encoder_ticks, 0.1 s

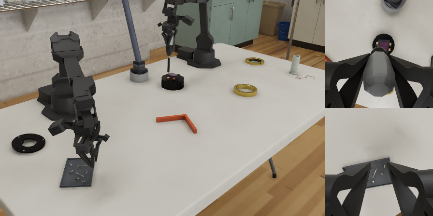R joints -23 36 66 2 77 115, 544 -666 74, 4 3 -100, 66 -75 0, 30. L joints 74 17 66 0 96 -79, 179 40 229, 0 -2 -100, -45 89 -1, 33. Camera 1310 -1138 703, -63 63 -45, 70 71 2
1787,2455,2795,2074,2927,3361,30,2894,2244,2797,2054,3141,1148,33

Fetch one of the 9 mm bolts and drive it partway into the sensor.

1760,2467,2795,2057,2927,3361,30,2894,2244,2797,2054,3141,1148,29
